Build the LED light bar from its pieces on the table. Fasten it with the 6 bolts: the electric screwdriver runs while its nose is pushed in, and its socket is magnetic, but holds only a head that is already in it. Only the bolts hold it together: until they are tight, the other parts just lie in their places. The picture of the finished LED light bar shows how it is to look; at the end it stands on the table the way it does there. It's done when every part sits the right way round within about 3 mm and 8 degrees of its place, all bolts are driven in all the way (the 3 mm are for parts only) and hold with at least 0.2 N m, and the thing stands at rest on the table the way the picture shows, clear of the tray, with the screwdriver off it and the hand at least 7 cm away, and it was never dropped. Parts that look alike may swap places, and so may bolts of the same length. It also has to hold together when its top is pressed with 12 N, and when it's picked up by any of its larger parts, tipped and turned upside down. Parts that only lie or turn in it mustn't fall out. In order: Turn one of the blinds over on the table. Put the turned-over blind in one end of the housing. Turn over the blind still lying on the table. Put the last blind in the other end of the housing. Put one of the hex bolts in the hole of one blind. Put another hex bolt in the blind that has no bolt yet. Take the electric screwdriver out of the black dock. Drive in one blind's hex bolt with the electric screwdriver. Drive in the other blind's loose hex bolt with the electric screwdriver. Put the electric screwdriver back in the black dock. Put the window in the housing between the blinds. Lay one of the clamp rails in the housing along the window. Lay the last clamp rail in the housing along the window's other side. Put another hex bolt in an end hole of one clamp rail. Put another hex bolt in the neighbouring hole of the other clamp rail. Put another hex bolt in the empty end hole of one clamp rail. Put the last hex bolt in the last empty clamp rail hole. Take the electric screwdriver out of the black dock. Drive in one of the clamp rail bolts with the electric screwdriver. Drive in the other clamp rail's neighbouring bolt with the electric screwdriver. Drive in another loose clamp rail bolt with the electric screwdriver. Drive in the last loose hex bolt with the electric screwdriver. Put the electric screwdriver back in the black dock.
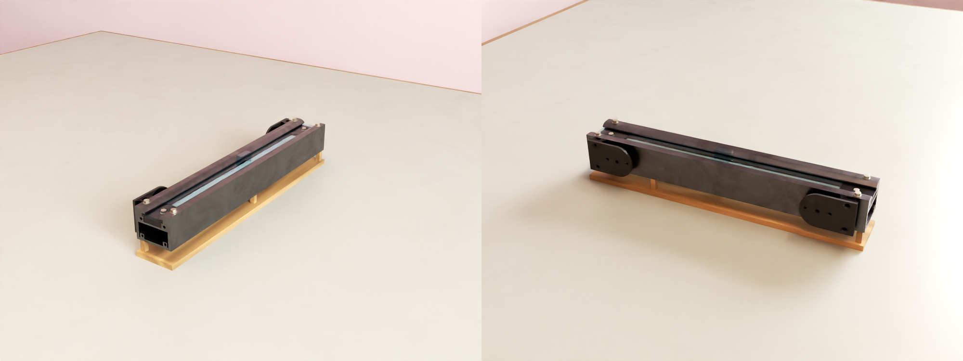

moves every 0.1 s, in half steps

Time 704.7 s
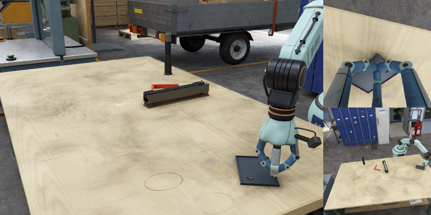C520 R570613438500600499401500485000t500492632i507504632m493504632e620521503

Rt500503498
hold
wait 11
Rm500499500
hold
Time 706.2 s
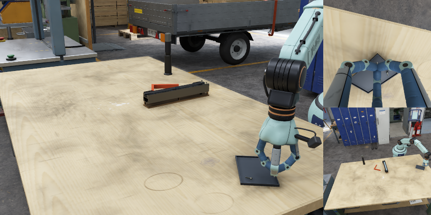C520 R570613438500600499401500485000t500492632i507504632m494504632e620521503

hold
hold
hold
hold
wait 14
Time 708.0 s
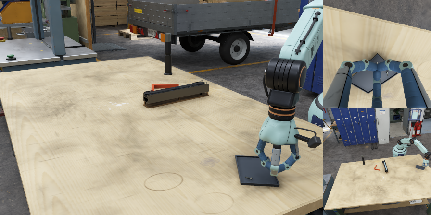C520 R570613438500600499401500485000t500492632i507504632m493503632e620521503

hold
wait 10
Rt500504497
R500498500
R500492500
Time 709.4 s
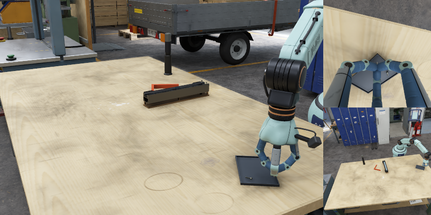C520 R570613438500600499401500485000t500492632i507504632m493503632e620521503

R500482500
R500476500
R500476500
R500484500
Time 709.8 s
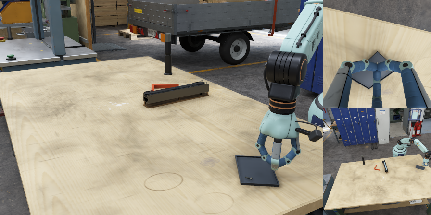C520 R570608438500600499401499485000t500492632i507504632m493503632e620519504

hold
Ri497498497m501500500
hold
hold
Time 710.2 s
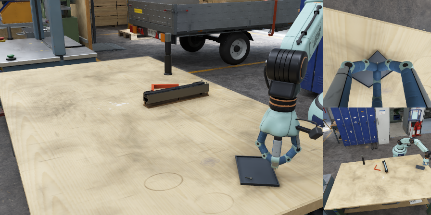C520 R570608438500600499401500485000t500492632i507504632m493504632e620519504

hold
B500496500
B500489500
B500482500
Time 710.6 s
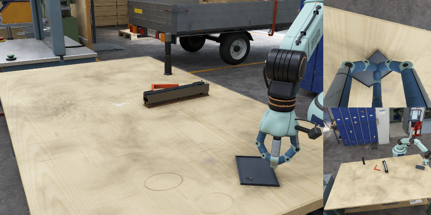C520 R570608439499600500401499485000t500492632i507504632m493504632e619519506

B500477500
R500500500 B500473500
B500470501
B501467501
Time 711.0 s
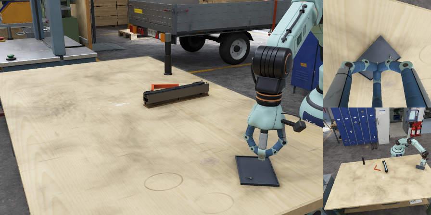C520 R564608449500600500401499485000t500492632i507504632m494504632e614519516

Ri497497497 B501466500
B500466500
B500468500
B500471500
